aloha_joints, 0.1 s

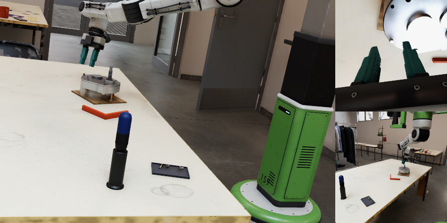R joints 32 68 73 41 -49 -92 -121, 724 -485 140, 19 21 -96, -75 66 -1, 40. Torso joints 511. Base. Camera 1056 1562 553, -33 -90 -27, -94 29 17
[0.556, 1.186, 1.277, 0.720, -0.864, -1.607, -2.107, 0.43, 0.511, 0.000, 0.000, 0.000]

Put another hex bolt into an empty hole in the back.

[0.480, 1.164, 1.297, 0.849, -0.868, -1.628, -2.097, 0.49, 0.511, 0.000, 0.000, 0.000]
